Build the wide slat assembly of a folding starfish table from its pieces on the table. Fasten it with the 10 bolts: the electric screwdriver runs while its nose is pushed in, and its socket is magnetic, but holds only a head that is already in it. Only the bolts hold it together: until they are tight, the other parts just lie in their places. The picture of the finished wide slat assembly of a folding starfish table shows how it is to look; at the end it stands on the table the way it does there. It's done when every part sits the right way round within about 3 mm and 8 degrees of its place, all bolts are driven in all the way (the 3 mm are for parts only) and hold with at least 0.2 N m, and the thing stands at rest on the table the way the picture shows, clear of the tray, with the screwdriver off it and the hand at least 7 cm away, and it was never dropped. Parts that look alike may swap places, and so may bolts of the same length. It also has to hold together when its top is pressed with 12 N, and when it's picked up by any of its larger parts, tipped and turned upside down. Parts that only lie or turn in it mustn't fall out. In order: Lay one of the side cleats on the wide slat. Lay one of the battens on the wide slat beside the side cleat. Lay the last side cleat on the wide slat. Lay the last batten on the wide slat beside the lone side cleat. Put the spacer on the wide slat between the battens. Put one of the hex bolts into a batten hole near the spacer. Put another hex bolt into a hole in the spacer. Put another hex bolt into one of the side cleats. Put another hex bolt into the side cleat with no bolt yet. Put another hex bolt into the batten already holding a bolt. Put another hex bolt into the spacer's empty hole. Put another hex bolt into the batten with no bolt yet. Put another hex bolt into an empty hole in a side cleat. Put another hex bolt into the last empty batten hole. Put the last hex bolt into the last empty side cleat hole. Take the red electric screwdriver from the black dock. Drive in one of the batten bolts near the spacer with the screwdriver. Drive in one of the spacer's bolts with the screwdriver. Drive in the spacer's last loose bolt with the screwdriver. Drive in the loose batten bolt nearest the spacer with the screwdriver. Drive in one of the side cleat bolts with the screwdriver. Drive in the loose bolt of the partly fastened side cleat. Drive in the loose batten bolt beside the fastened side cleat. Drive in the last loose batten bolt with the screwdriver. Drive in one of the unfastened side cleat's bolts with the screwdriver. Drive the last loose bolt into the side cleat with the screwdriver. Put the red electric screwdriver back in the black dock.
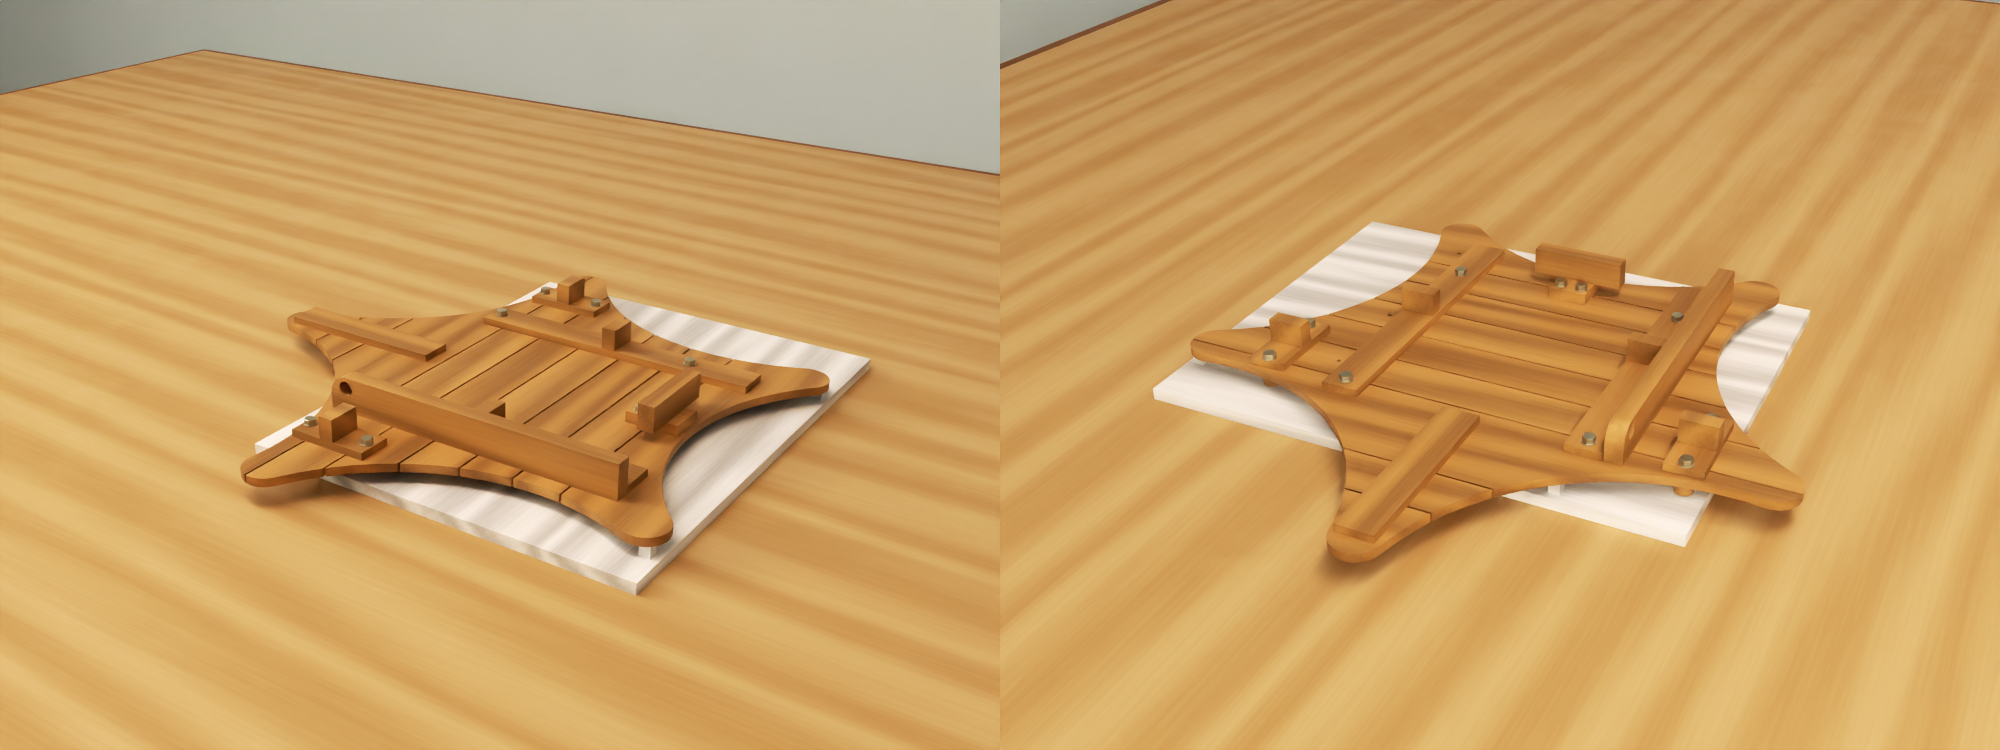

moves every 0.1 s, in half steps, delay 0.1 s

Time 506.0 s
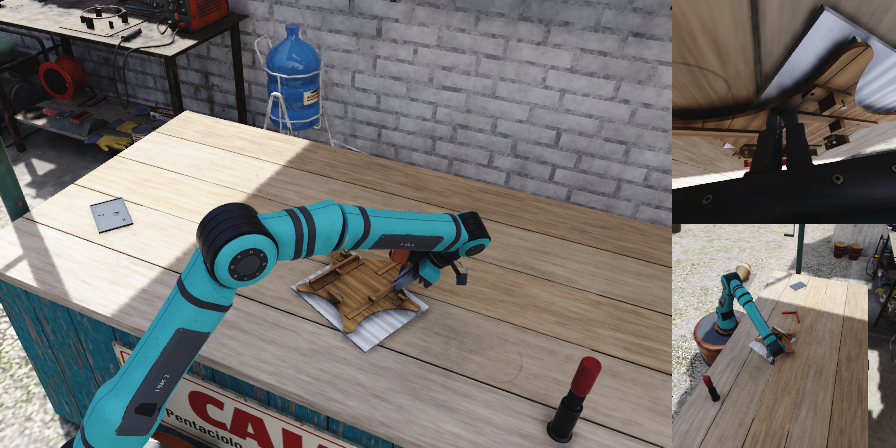C538 R542740496438578509486501401006

hold
hold
hold
hold
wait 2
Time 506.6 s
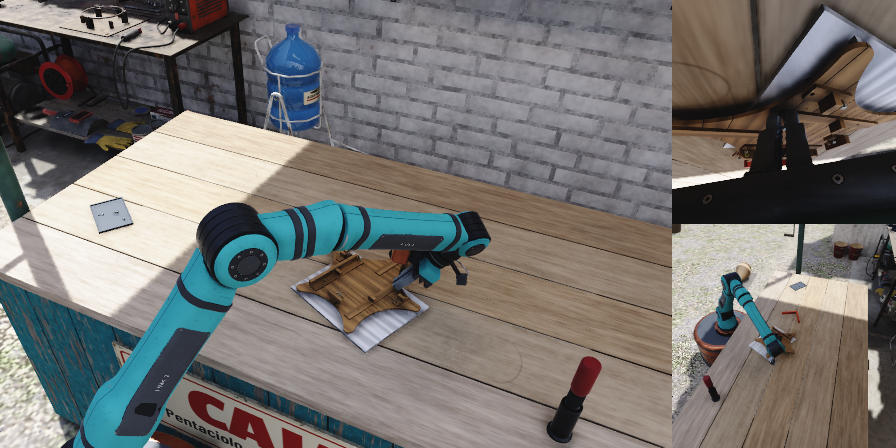C538 R542740496438578509486501401006

hold
hold
hold
hold
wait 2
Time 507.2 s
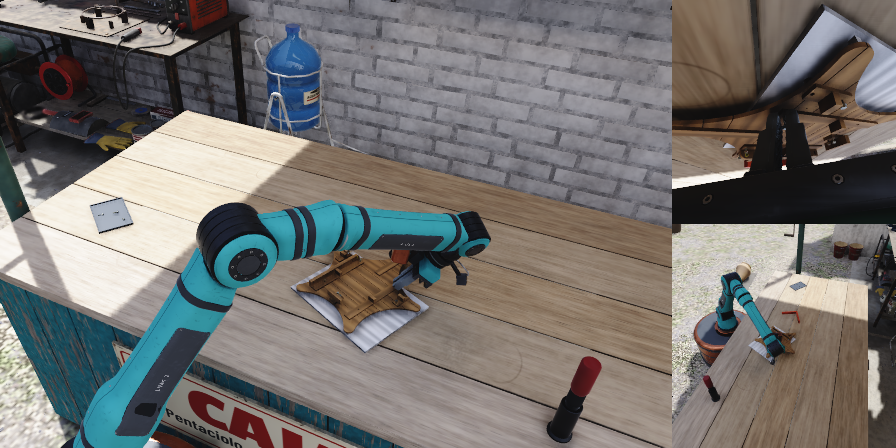C538 R542740496438578509486501401006

hold
hold
hold
hold
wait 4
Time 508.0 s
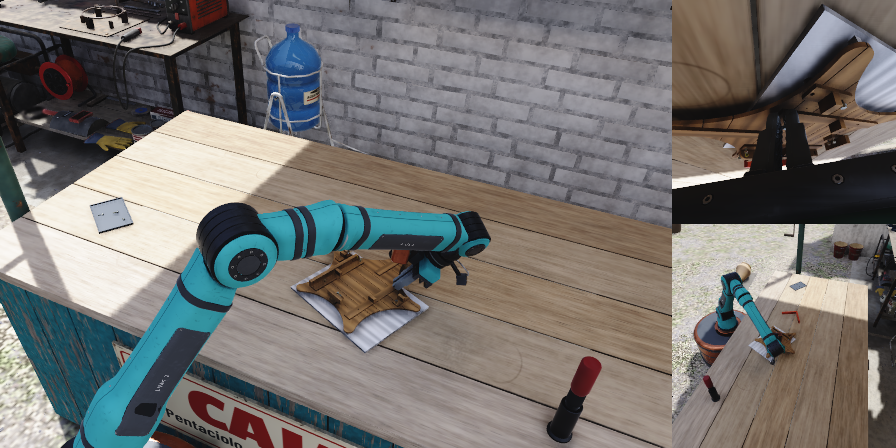C538 R542740496438578509486501401006

hold
hold
hold
hold
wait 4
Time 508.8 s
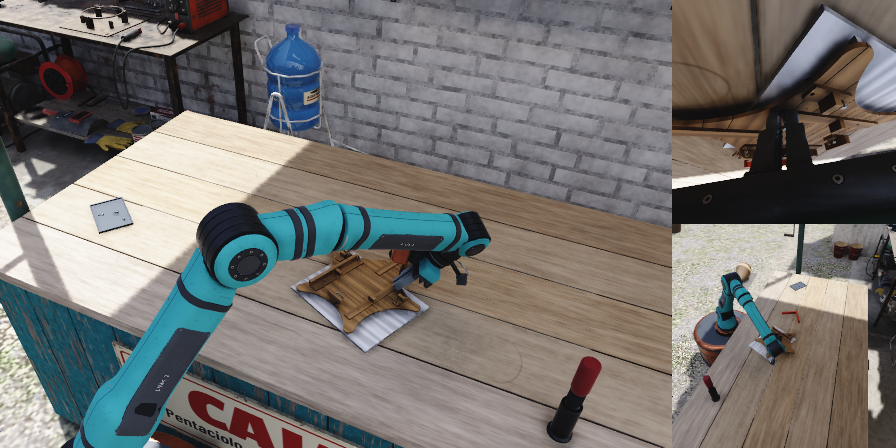C538 R542740496438578509486501401006

hold
hold
hold
hold
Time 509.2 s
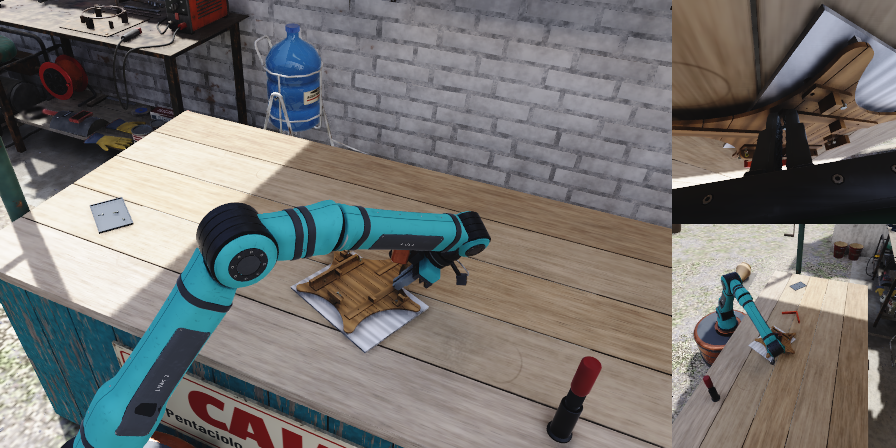C538 R542740496438578509486501401006

hold
hold
hold
hold
hold
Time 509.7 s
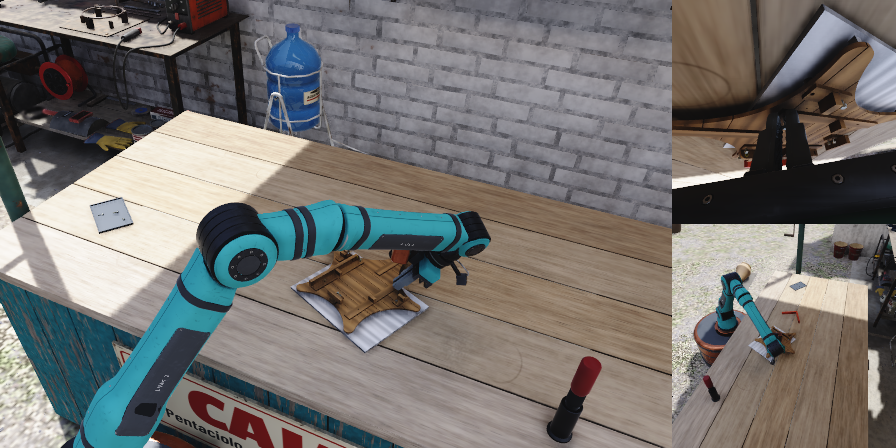C538 R542740496438578509486501401006

hold
hold
hold
hold
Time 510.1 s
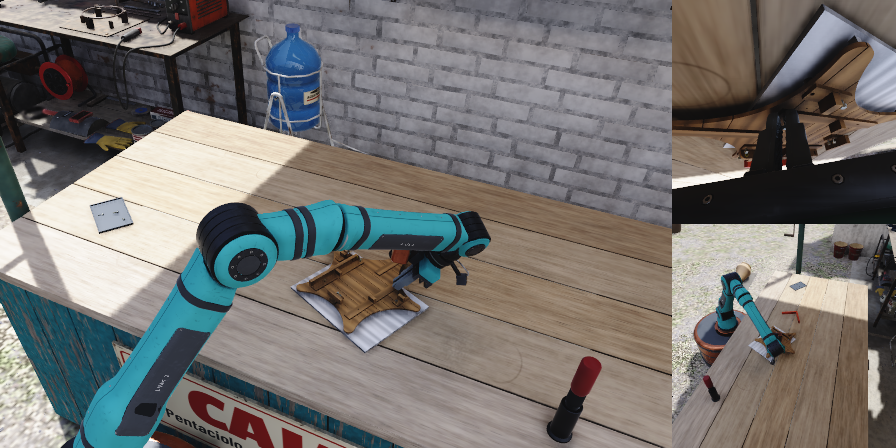C538 R542740496438578509486501401006

hold
hold
hold
hold
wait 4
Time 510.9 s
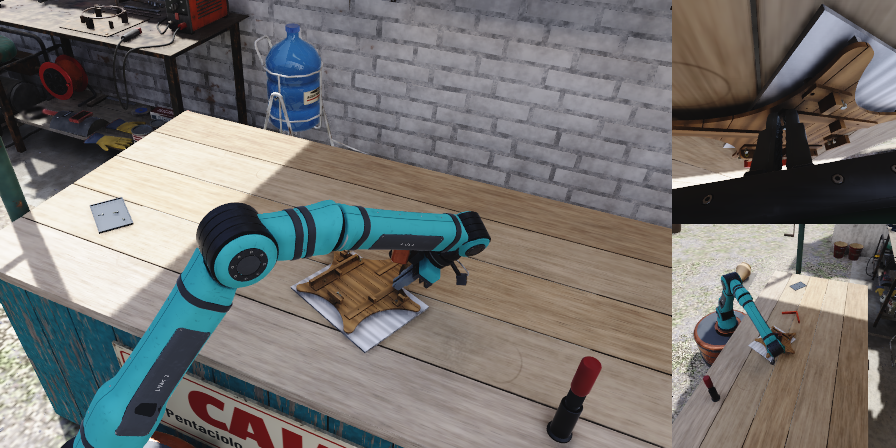C538 R542740496438578509486501401006

hold
hold
R498498498500500500514
R498498498500500500505
hold
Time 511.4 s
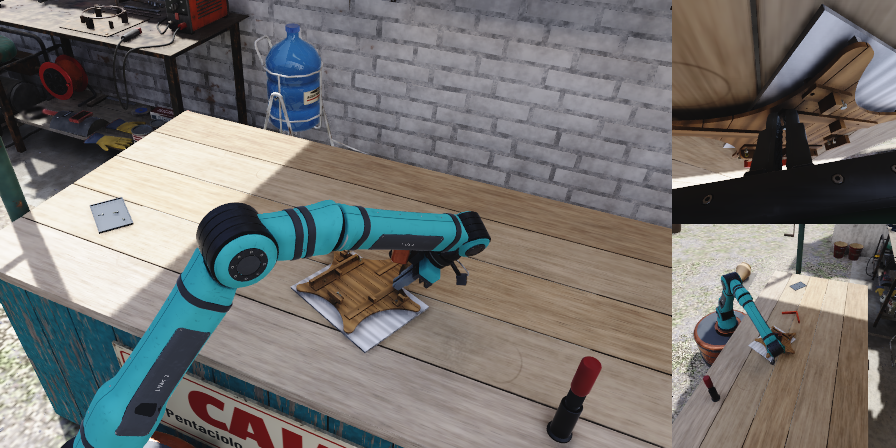C538 R542740496438578509486500401016

hold
R498496500
R498492500
R498488500
R492478501
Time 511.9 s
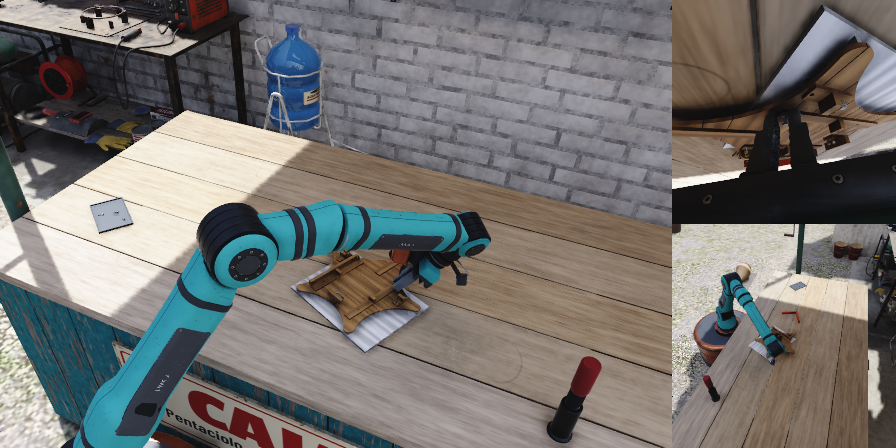C538 R542740496438578509486500401011

R485470506
R466462515500498502500
R447462524500498502509
R422468532501496504500
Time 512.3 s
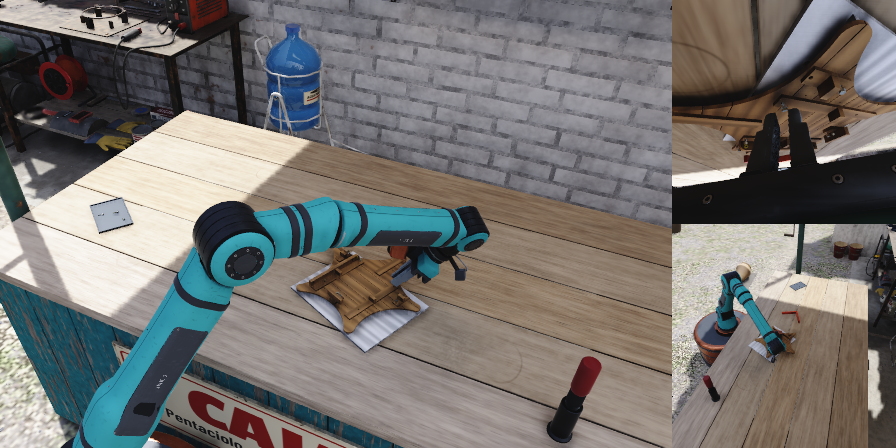C538 R540736497438578509486500401011

R400474539503496504500
R385482542503494506500
R377488546
R375492550501494506500
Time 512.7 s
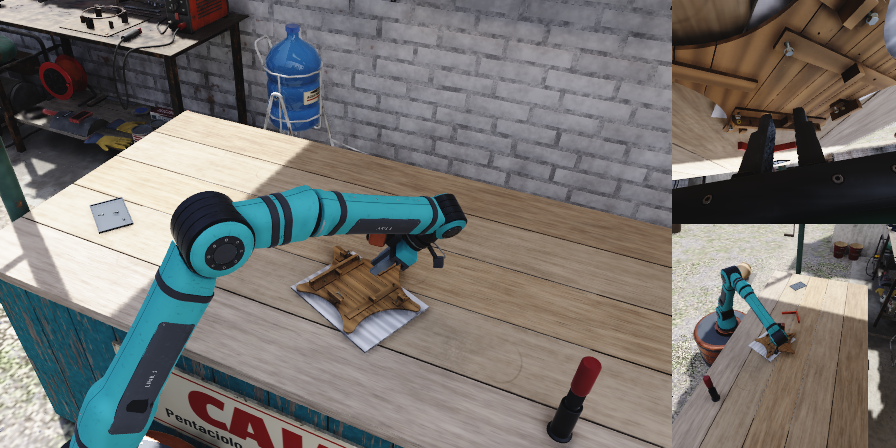C538 R525732503436577508488501401020

R375492549501494506500
R376492548501494506500
R378492548501496506500
R376494547501496506500
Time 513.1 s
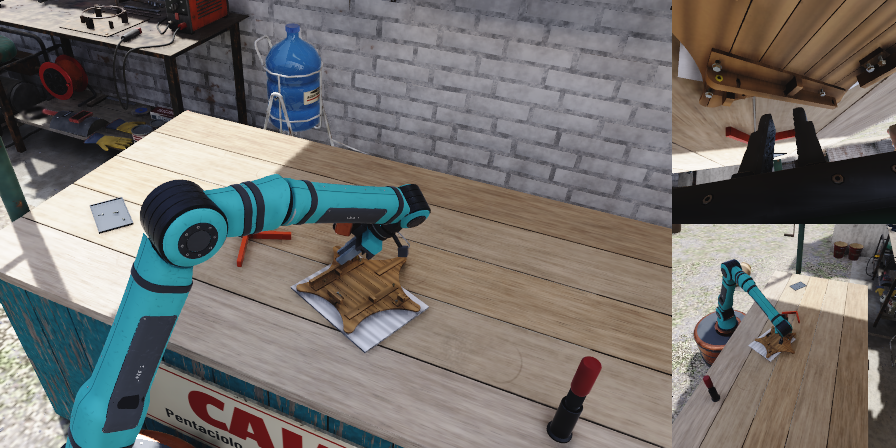C538 R504731511434574506492501400020

R373494547500494506500
R373494546500494506500
R373496547500494506500
R372498545
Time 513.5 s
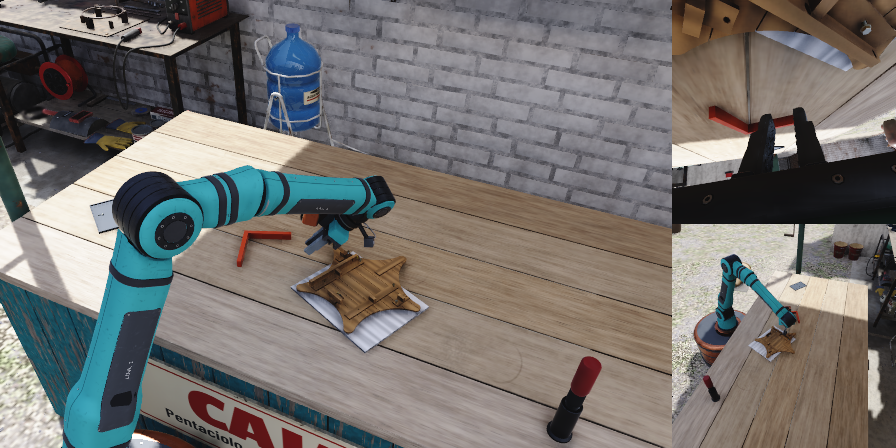C538 R483730519431572504495500400020

R372502544500494506500
R372500543
R376500546502494506500
R377496547502494506500
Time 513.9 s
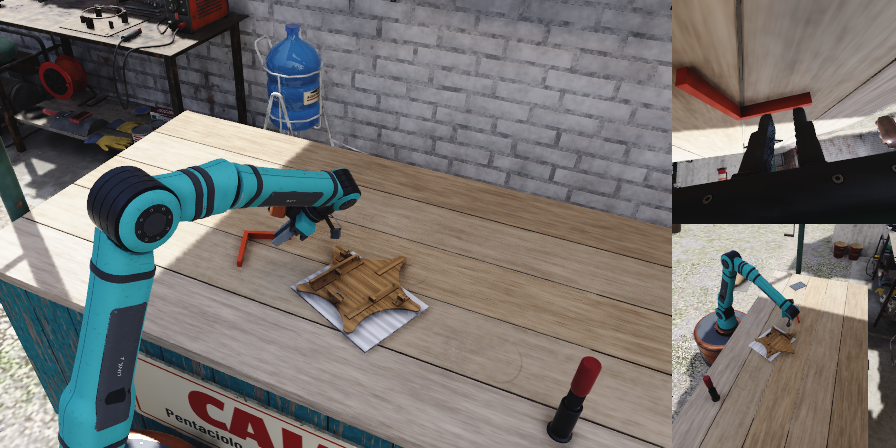C538 R462731527429570501498500400020

R379496548502494506500
R378496549500494506500
R378498548500496506500
R375498547500496506500
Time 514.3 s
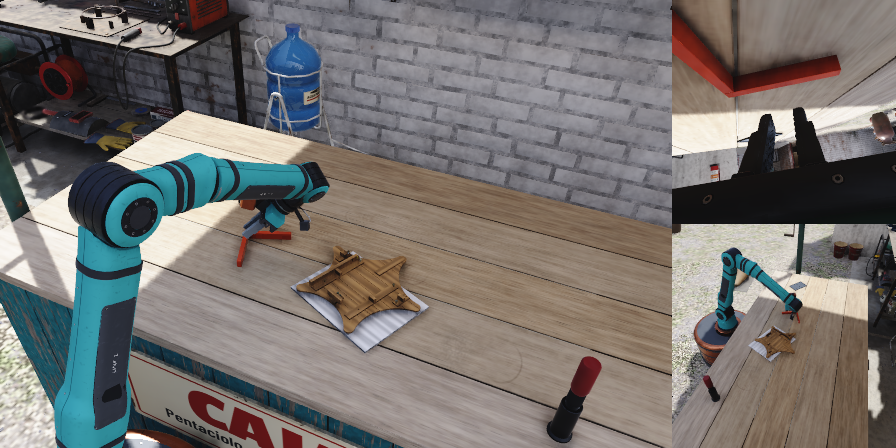C538 R444731534427569500501501400020

R375500548500496506500
R375502549500494506500
R376504548500494506500
R376504549502494506500
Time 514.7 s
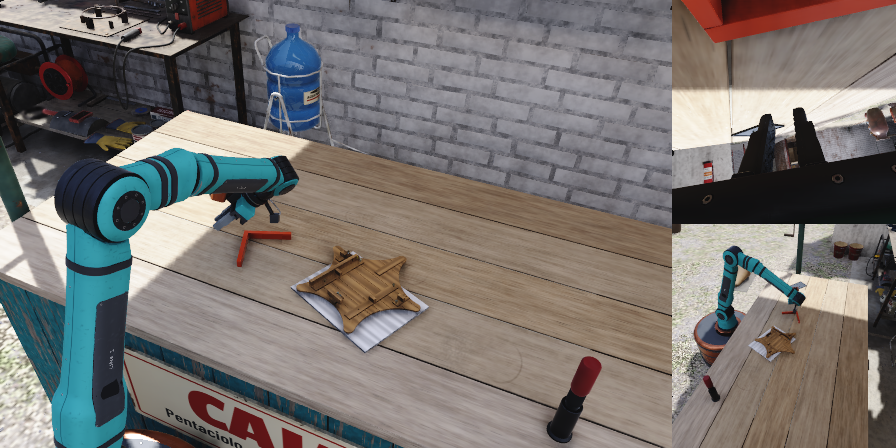C538 R423731542425566497504500400020

R371504547502496506500
R371502546502496506500
R371502545500496506500
R374504547500494506500
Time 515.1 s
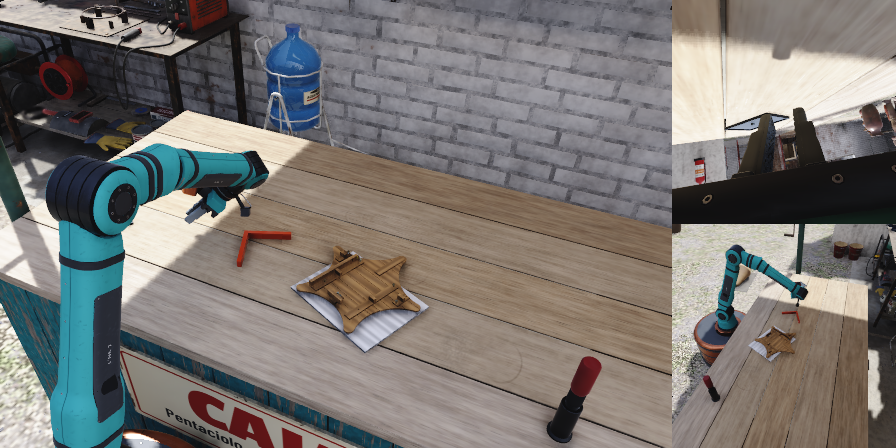C538 R399732552423564494508500400020

R376508550500494506500
R377510551501494506500
R379510548501496506500
R378508547501496506500
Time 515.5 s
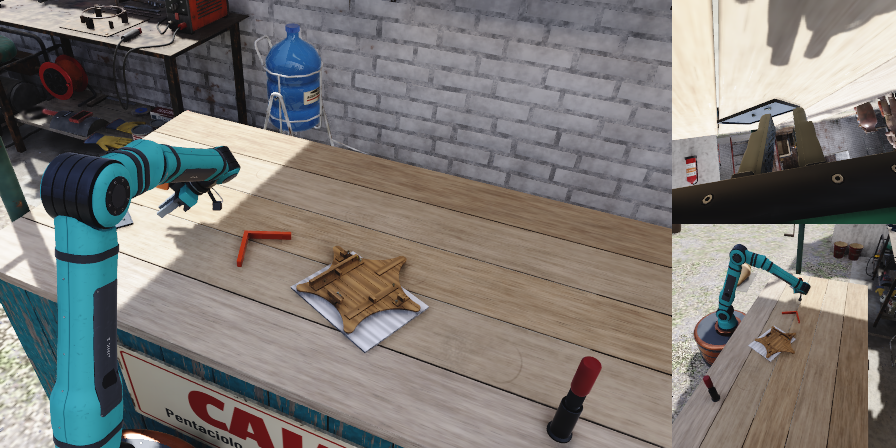C538 R377734560422562491512500401020

R376506546499496506500
R384508544499496506500
R396512541499496506500
R419516533
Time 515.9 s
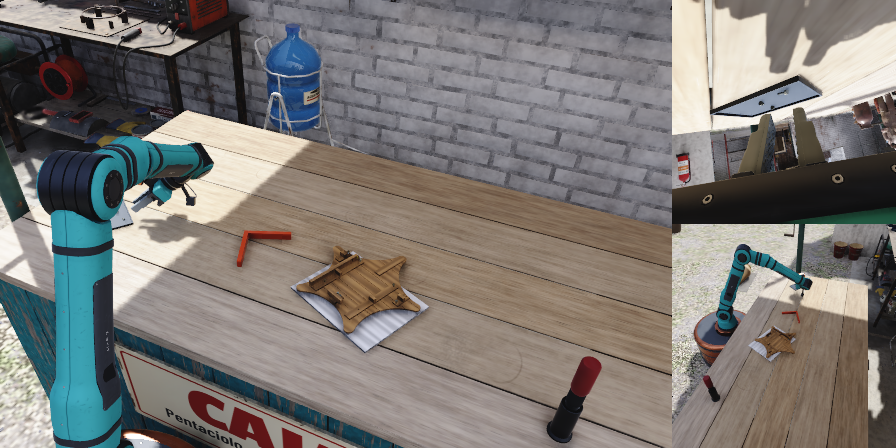C538 R357735567420559488515500401020

R438516525501498504500
R459514516
R478512509
R491506503
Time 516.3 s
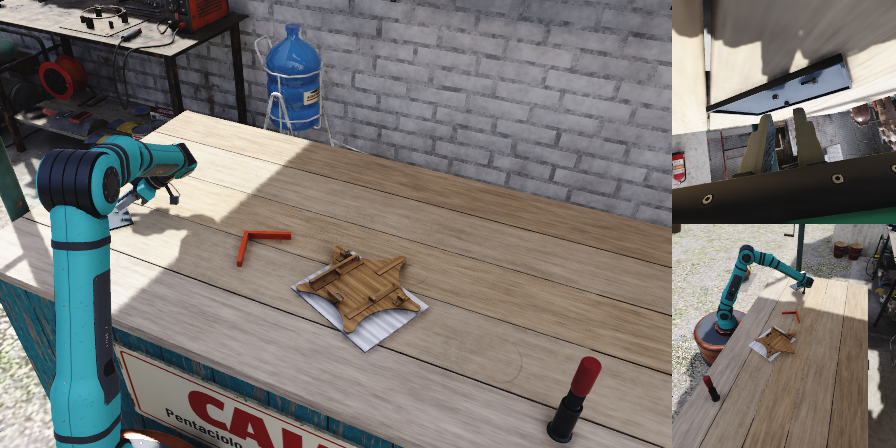C538 R345739572419558487516500401020

hold
hold
hold
hold
hold
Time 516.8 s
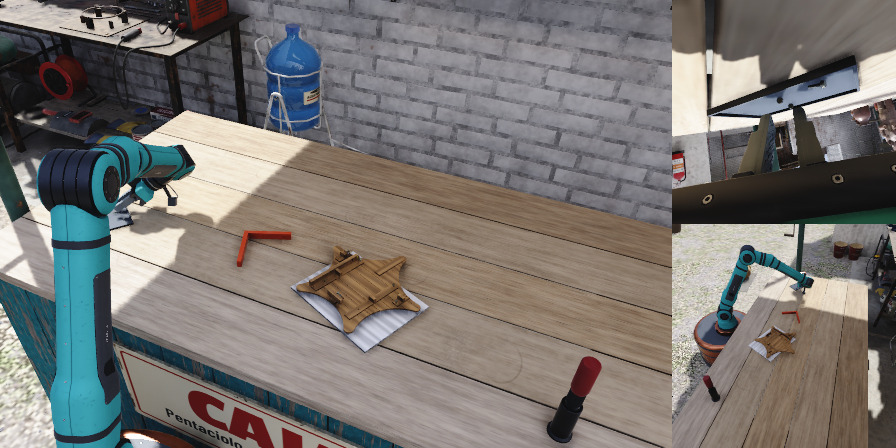C538 R343740573419557487516500401020

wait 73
R500496498500498500491
R498500498
R494506499
R492510499500498502500
R490512496
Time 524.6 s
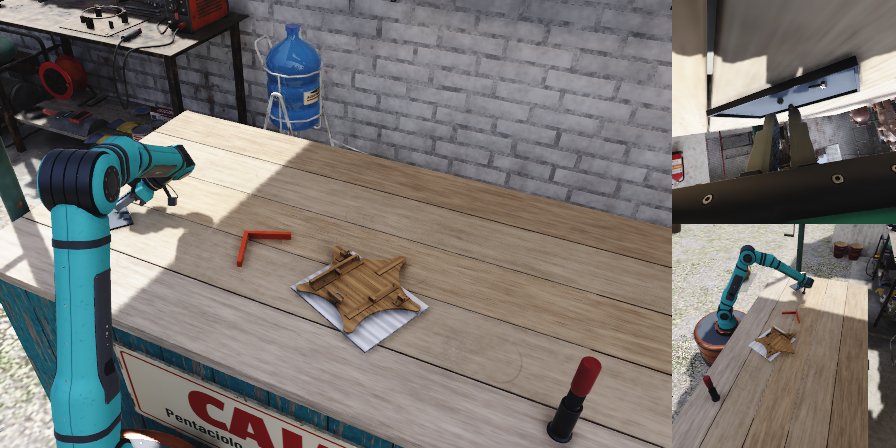C538 R343740573419558486517500401011

R494514497
R496514497500498500500
hold
R500502498502498500489
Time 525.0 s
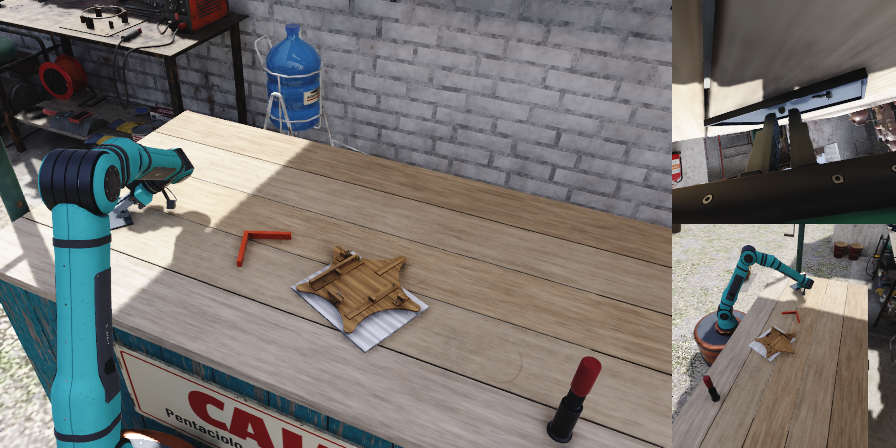C538 R342743573419557485518500402011

R502498498502500500500
hold
hold
R500498498
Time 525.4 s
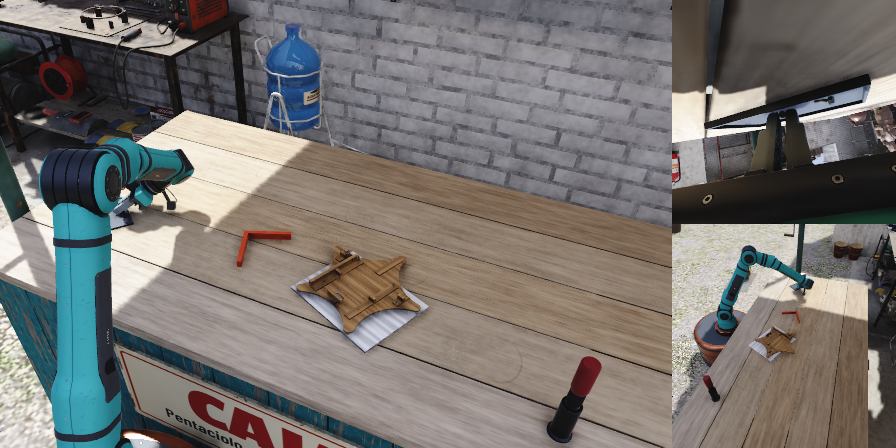C538 R342743573419557485518500402006

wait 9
R503492496
R505486495500500498500
R514476492
R525470486501500494500
R542468479502498490500
